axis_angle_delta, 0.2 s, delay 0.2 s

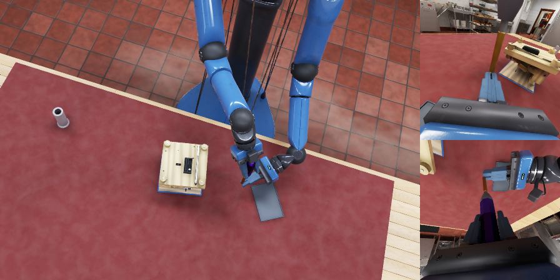R 610 153 268, 33 37 -87, -71 71 2, 34. L 595 155 101, 68 -69 -25, -71 -70 0, 2. Base. Camera 1170 51 1660, -41 -4 -91, -29 95 9

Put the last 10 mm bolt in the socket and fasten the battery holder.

right position: 0.1 -0.1 0.0; rotation: 0.03 0.02 -1.00 5.5; gripper: 2.4
left position: 0.0 0.0 0.1; rotation: 0.02 -0.97 -0.24 0.2; gripper: 0.0
base: 0.0 0.0 0.0
